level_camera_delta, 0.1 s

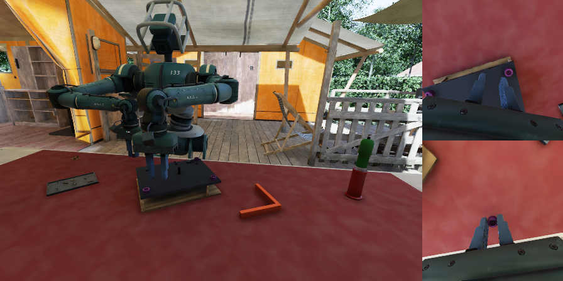R -335 317 799, 0 100 0, -99 0 13, 18. L -147 261 502, 1 100 0, -99 1 13, 27. Base. Camera 370, 1 30 95, 100 -2 0

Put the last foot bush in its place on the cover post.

R500500500500500500494 L500500500500500500500 B495523501
